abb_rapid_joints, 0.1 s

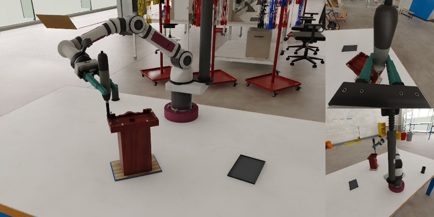R joints 31 47 61 27 113 32, 516 -60 314, 31 86 -41, 94 -34 0, 32. Camera 1274 463 649, -83 -37 -41, -40 92 -2
MoveAbsJ [31.4,47.3,60.8,26.6,113.2,31.6], vmax, fine, tool0;
g_MoveTo 31.7;

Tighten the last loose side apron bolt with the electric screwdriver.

MoveAbsJ [31.3,47.3,60.8,26.5,112.9,31.9], vmax, fine, tool0;
g_MoveTo 0.1;
